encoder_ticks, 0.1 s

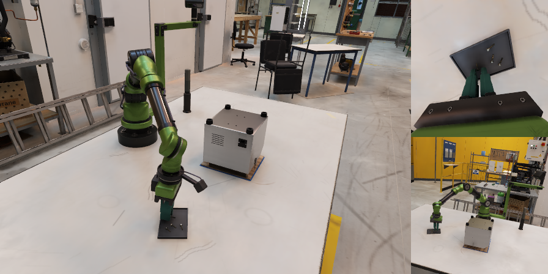R joints 43 51 7 73 -30 69 111, 394 -341 18, -8 -3 -100, 31 -95 1, 11. Camera 752 -830 563, -40 80 -45, 88 47 5
2538,2634,2126,2882,1701,2828,3310,11

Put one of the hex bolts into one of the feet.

2539,2638,2126,2883,1704,2823,3311,0
